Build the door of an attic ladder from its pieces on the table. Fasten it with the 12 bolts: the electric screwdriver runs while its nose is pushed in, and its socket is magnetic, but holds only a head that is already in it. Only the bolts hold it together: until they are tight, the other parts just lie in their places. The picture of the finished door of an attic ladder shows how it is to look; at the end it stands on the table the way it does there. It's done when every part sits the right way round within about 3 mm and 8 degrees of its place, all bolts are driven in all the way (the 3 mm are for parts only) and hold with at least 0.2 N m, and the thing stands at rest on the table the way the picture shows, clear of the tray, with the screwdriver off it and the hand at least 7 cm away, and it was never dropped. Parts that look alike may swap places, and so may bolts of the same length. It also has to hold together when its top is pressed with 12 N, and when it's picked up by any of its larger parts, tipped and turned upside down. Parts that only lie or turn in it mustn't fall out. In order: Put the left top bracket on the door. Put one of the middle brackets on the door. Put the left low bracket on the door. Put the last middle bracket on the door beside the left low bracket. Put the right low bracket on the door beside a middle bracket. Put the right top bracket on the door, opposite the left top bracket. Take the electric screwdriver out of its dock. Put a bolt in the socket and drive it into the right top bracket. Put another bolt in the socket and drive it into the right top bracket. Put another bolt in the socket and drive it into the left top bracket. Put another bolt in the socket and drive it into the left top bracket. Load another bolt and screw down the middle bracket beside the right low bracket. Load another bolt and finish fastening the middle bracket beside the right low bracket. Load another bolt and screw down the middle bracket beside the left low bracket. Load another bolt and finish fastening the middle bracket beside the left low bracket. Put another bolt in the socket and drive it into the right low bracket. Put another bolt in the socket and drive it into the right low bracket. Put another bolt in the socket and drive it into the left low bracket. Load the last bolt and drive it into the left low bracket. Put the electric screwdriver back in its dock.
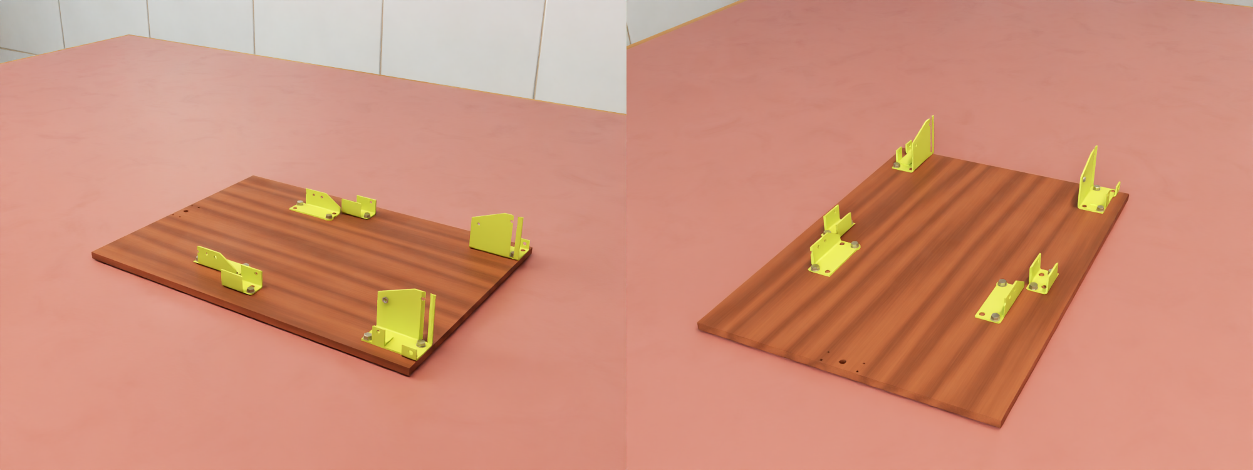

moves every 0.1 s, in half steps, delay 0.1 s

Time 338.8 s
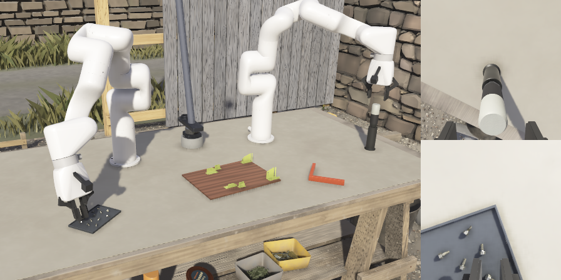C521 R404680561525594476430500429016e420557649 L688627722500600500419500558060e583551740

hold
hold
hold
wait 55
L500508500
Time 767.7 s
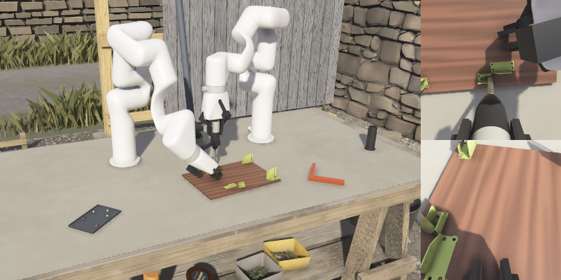C521 R511682641555570545563500422016e439555662 L511647663499600500409499459034e564548747

hold
hold
R499508502 L502510505
hold
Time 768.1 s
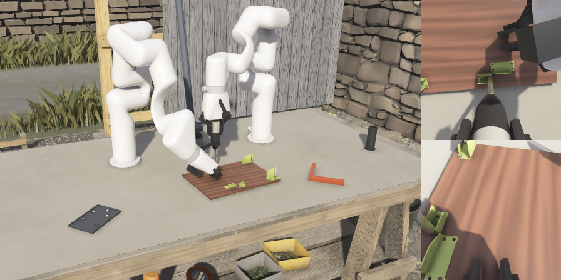C521 R511682640555570545563500422016e439555662 L511647663499600500409499459034e564548748

hold
L503512504
hold
hold
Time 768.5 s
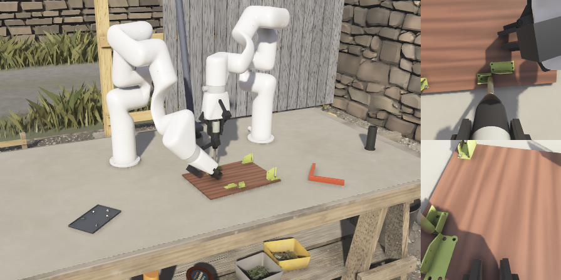C521 R511682640555570545563500422016e439555662 L511647663499600499409499459034e564548748

hold
L501512503
hold
hold
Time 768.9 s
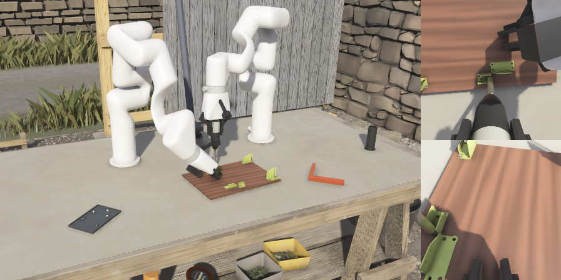C521 R511682640555570545563500422016e439555662 L511648663499600499409499459034e564548748

hold
hold
L503512504
hold
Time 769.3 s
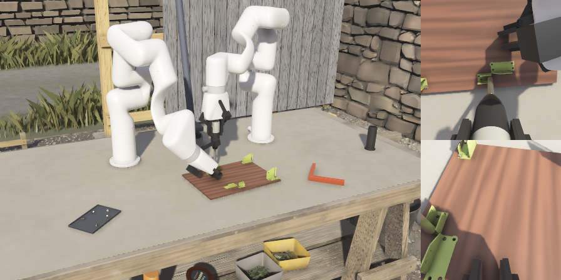C521 R511682640555570545563500422016e439555662 L511648663499600499409499459034e564548748

hold
hold
hold
hold
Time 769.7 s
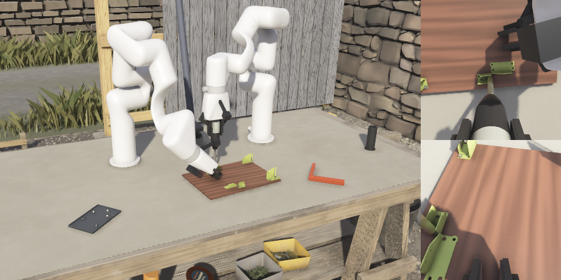C521 R511682640555570545563500422016e439555662 L511648663499600499409499459034e564548748

L501512503
hold
hold
hold
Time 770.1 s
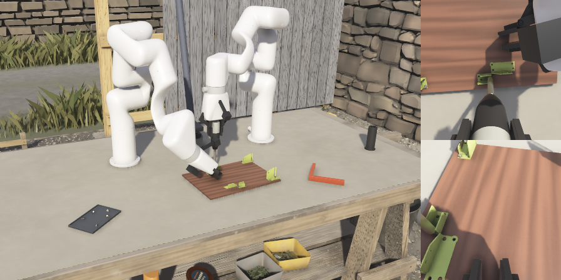C521 R511682640555570545563500422016e439555662 L511648663499600499409499458034e564548747

hold
hold
hold
hold
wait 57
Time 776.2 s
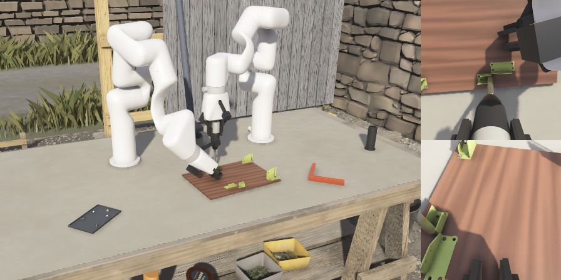C521 R511682640555570545563500422016e439555662 L511648663499600499409499459034e564548747

hold
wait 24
L503510504
L503508504
L501504503
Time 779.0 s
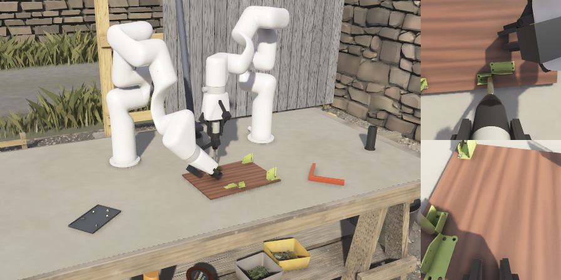C521 R511682640555570545563500422016e439555662 L511648663499600499409499459034e564548748

L502500501
L500496500
L500494500
L500490500
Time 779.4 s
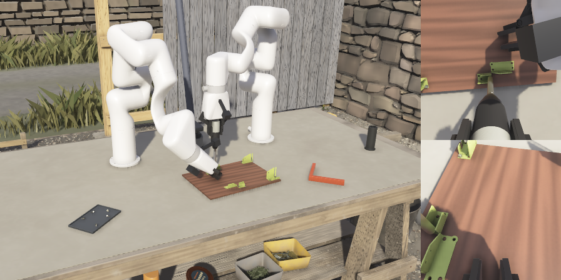C521 R511682640555570545563500422016e439555662 L511647663499600499409499459034e564548748

L500486500
L498478499
R499506502 L499474497
R498498504 L500462496
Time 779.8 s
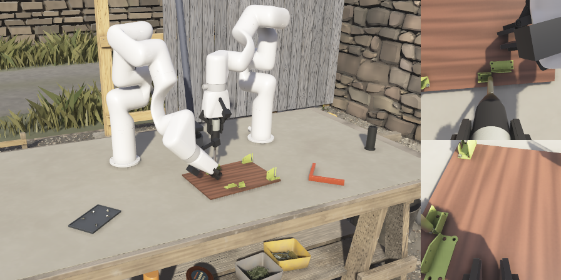C521 R511682640555570545563500422016e439555662 L511644663499600500409499459034e565548748

R498484504 L501446489
R498466499501502503500 L501432482
R496450491505508507500 L506424473
R485448485512516516500 L508418465
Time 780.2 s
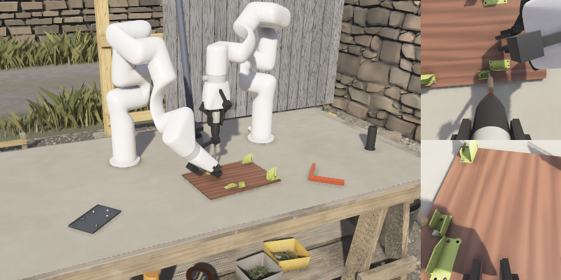C521 R511678640555571544562501422016e435552666 L511633660499600500409499459034e565548750

R479456477521528523500 L509420455
R474468468528536532500 L511432447
R470476463533542536500 L513442434
R469478460532546538500 L515458428
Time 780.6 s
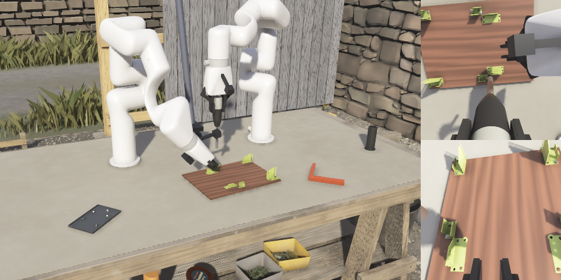C521 R506669635551573545542524412016e431550670 L513618650499600500409499459034e563548744

R465486460532548541500 L514486425
R466490458531550540500 L517510427
R465496460530550541500 L514530437e474514456
R466500463530550541500 L508534452
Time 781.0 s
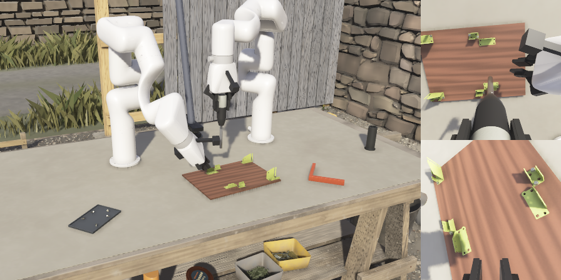C521 R499666627546577544499550414016e429550669 L516616635499600500409500459034e557551733

R465500460528552541500 L504530468
R462502461528552541500 L502518483
R464502462526552540500
R463502464525554541500 L500502500
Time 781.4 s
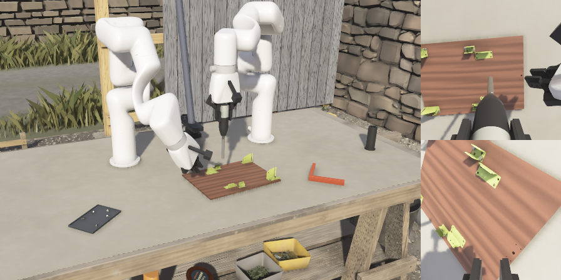C521 R492666619539580545454559434016e430551666 L517622629499600500409499459034e555553729

R462502465523554540500
R461502467522556542500
R459502466522558542500
R461500467521558541500 L500498500
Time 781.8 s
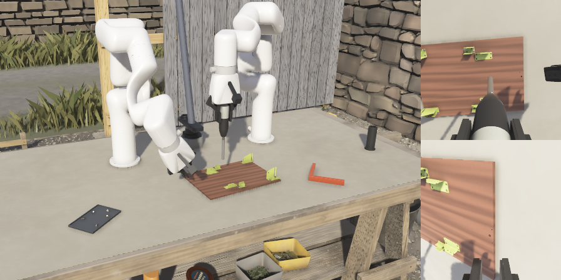C521 R483667612533583544418548470016e430552663 L517622630499600500409499459034e555553729

R457500467520560543500
R458500468520560543500
R460500469518558542500
R457502470515560543500
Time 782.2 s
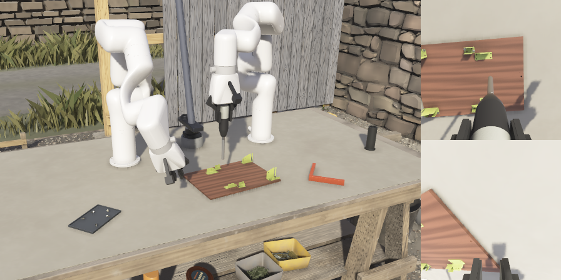C521 R475667605526586544404522515016e431553661 L517622630499600500409499459034e555553729

R456500471514560542500
R454500472514562542500
R452500476514560542500
R452500476512560541500
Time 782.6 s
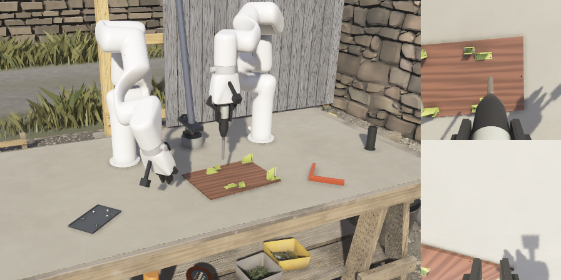C521 R466667599519588543418491556016e431554659 L517622630499600500409499459034e555553729

R454498475509560542500
R452498476507562541500
R454500477506562540500
R451502477506562540500
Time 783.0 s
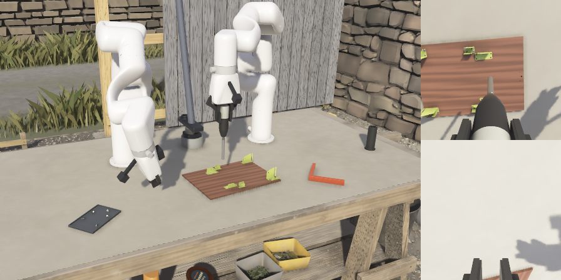C521 R456667594512590542455467583016e432555657 L517622630499600500409499459034e555553729

R452500480506562540500
R452498480504560539500
R449500481501560539500
R451504485499560538500
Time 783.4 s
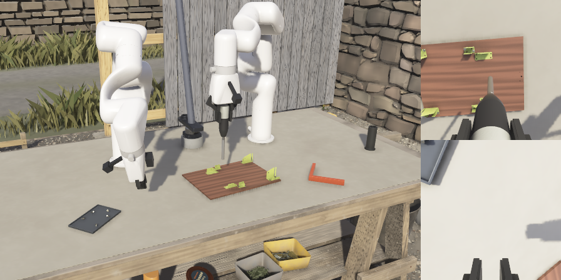C521 R446667590505591541506459591016e432555656 L517622630499600500409499459034e555553729

R450504484498560537500
R450506484499560536500
R450512484499562536500
R450516484496560537500e521512487
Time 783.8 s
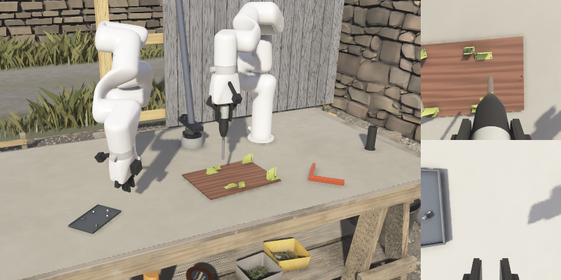C521 R435668586499592540554467577016e434557654 L517622630499600500409499459034e555553729

R449520485493560537500
R453524486492558535500
R454530488494554531500
R465532492495542525500
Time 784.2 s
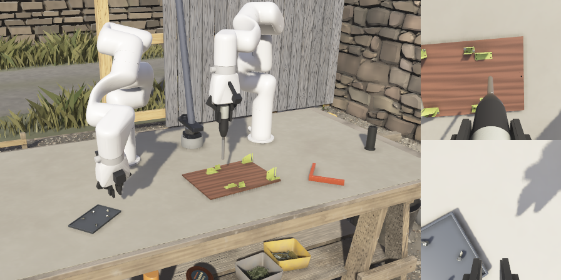C521 R425673583492592538588488547016e438560650 L517622630499600500409499459034e555553729

R473532494495530518500
R484530500496518511500
R495524502
R498516504
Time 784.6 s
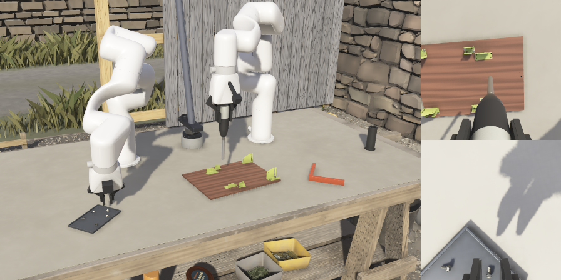C521 R420679582489592538596500529016e441563647 L517622630499600500409499459034e555553729

hold
hold
hold
hold
R500500500
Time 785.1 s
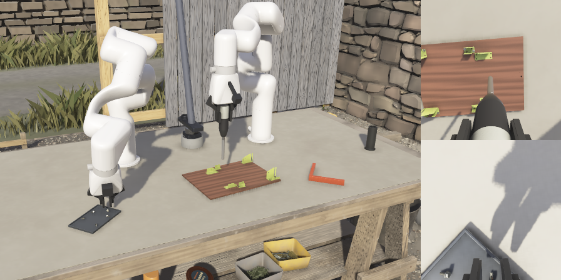C521 R420680583489592537596500529016e441563647 L517622630499600500409499459034e555553729

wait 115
R500500500500500500493
R501506498508500502500
R501514498518498505500
R502516501518498505500
R499512502510498503500
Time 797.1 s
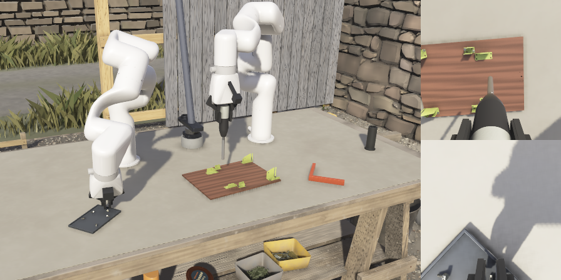C521 R420682583486588545595500530008e444567642 L517622630499600500409499459034e555553729

R497506501
R501508503
R501506503
R500504504
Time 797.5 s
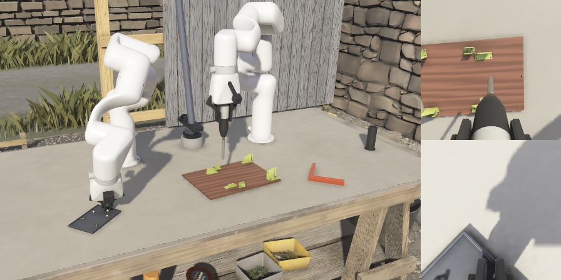C521 R420683583485587546595500531008e444568641 L517622630499600500409499459034e555553729

R500504504
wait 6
R499502502500500500508
R500496500
R502488496
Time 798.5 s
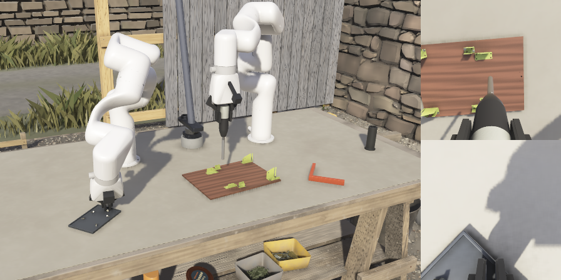C521 R420683583485588546595500531009e444568642 L517622630499600500409499459034e555553729

R504482493
R502482492
hold
hold
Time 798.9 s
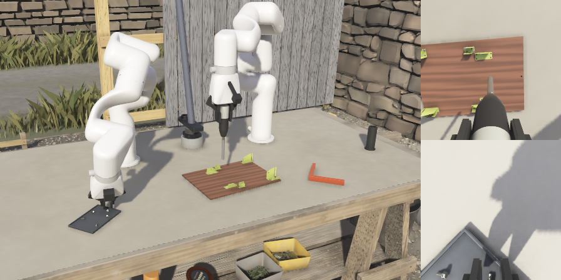C521 R420680582485588546595500531016e444567642 L517622630499600500409499459034e555553729

hold
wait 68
R500500500500500500493
R499506502
R499510506500498500500
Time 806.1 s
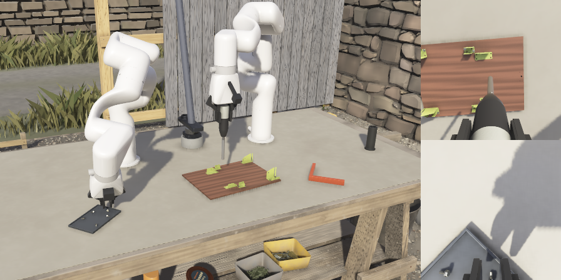C521 R420681582485588546595500531009e444567642 L517622630499600500409499459034e555553729

R498512508
R499510506
R498508504
R500508504
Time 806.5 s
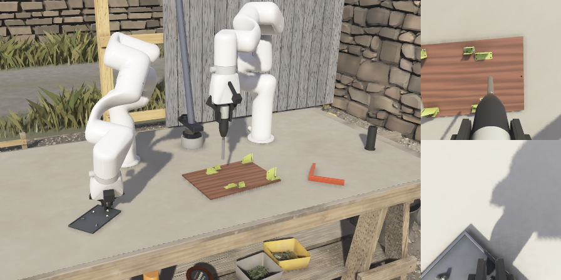C521 R420683583485588546595500531008e444568642 L517622630499600500409499459034e555553729

R499504502
R500504504
hold
R501502503
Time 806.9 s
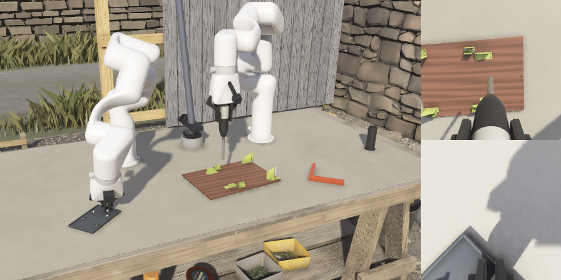C521 R420684584485588545595500531008e444568642 L517622630499600500409499459034e555553729

hold
hold
R499502502
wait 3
R499502502502500501495
hold
hold
R499502502500500500494
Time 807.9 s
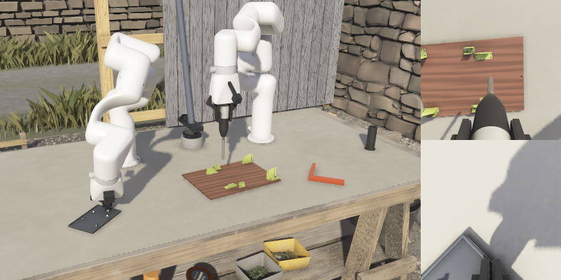C521 R420684584485587546595500531002e444568642 L517622630499600500409499459034e555553729

R500498500
hold
R500502500
hold
R500502500
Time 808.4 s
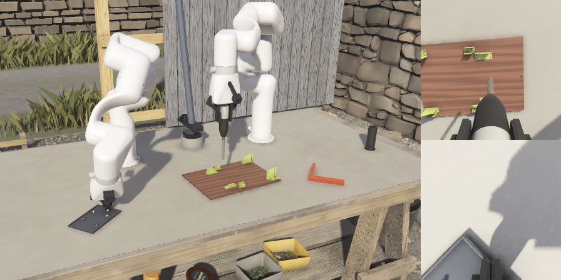C521 R420684584485587546595500531002e444568642 L517622630499600500409499459034e555553729

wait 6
R500500500
hold
R500498500
R498496499
R498490499
R498484499
R505474498499498497500
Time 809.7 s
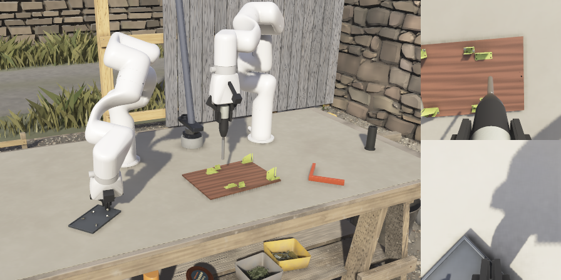C521 R420682584485587546595500531002e444567643 L517622630499600500409499459034e555553729

R516462500501494494500
R534452500502488485500
R554448502503480474500
R572454506501472464500
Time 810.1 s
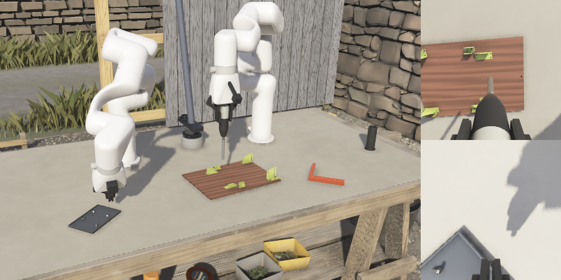C521 R426673584490589545591490539002e440562647 L517622630499600500409499459034e555553729

R585466508501468457500
R594480511500464454500
R601490512498460451500
R601498515494460449500
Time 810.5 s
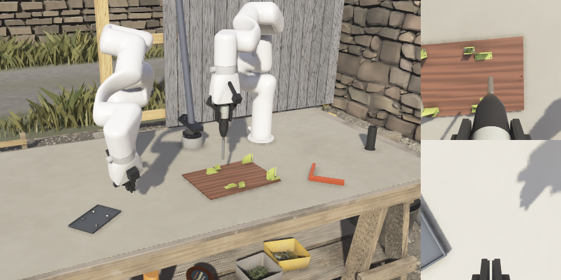C521 R445668586507589545570464561002e437559651 L517622630499600500409499459034e555553729

R602500518489460446500
R607502522484458446500
R604500530482458446500
R602498535479458447500
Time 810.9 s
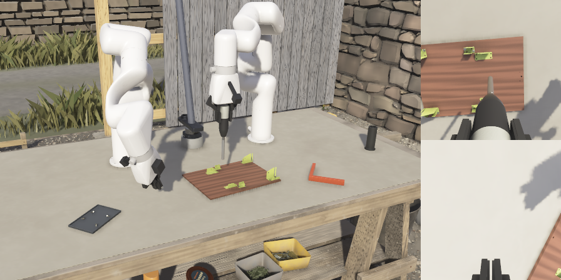C521 R467668591527587541532451581002e435557655 L517622630499600500409499459034e555553729

R601496540476460448500
R599496543473462449500
R592494544472464451500
R588494548469466453500
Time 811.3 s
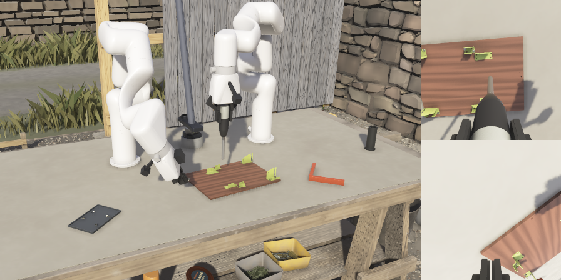C521 R487666599547581537491463593002e434554659 L517622630499600500409499459034e555553729

R587500553468468455500
R585506554468472459500
R578510552471476466500
R568508547478484474500
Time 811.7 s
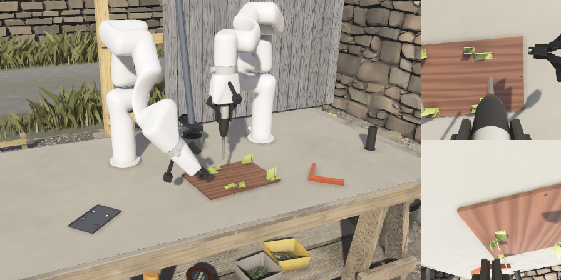C521 R504667610561573531464491593002e434553663 L517622630499600500409499459034e555553729

R553506541486490483500
R535502528493496492500
R525498521
R512498511
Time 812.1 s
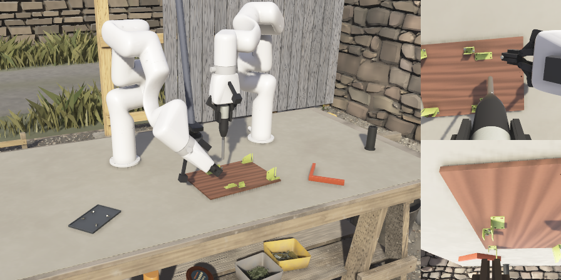C521 R513667617566569530459500591002e435553665 L517622630499600500409499459034e555553729

R504500502
R502500501
hold
hold
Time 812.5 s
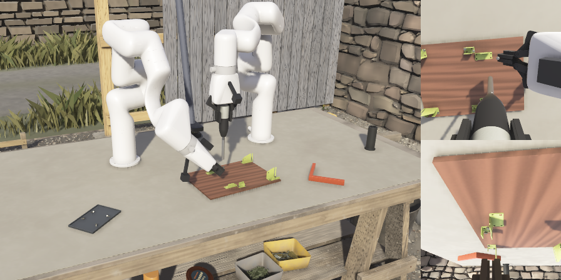C521 R514667617566570530459500591002e435553665 L517622630499600500409499459034e555553729

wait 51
R499498506 L500498500500506500500
R498498515 L500498500500514500500
R501494528 L500498500500526500500
R502492538 L500498500500534500500
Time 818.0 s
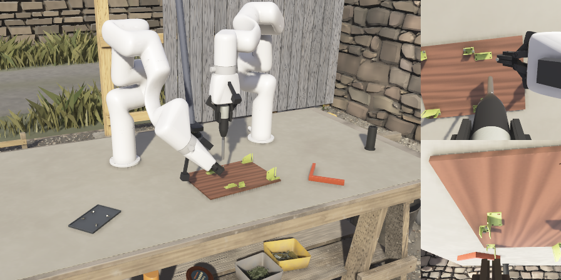C521 R513667619566569530459500591002e434552667 L517622630499600500406499465034e555553729

R499492538 L501498498500534500500
R498496533 L501498498500526500500
R496496523 L500498500500516500500
R499496513
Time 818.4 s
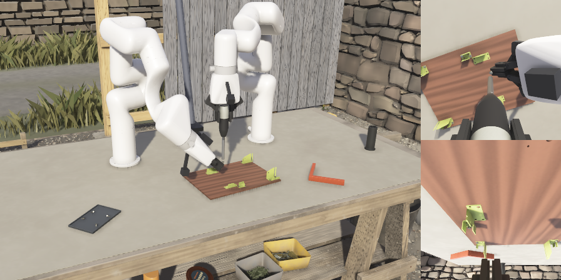C521 R513665626566569529459500591002e431550671 L517622629499600500401499486034e556553729

R499496506
hold
hold
hold
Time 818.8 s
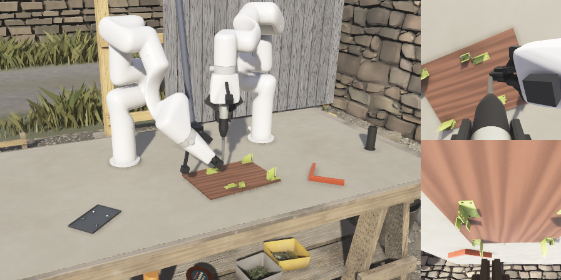C521 R513665627566570530459500591002e430550672 L517622629499600500401499487034e556553729

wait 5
R500498500
R500496500
R500494500
R500494500 L500498500
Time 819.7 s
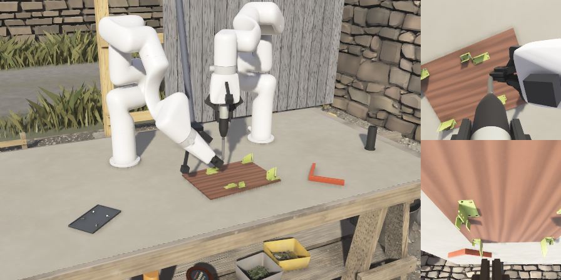C521 R513664627566569530459500591002e430550672 L517622629500600500401500487034e556553729

R498494499
hold
R501494498
hold
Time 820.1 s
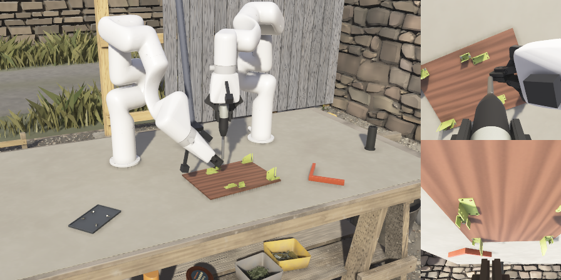C521 R513663627565570530459500591002e430550672 L517621629499600500401499487034e556553729

hold
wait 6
R500498500500496500500
R501498498500492500500
R499500497501488498500
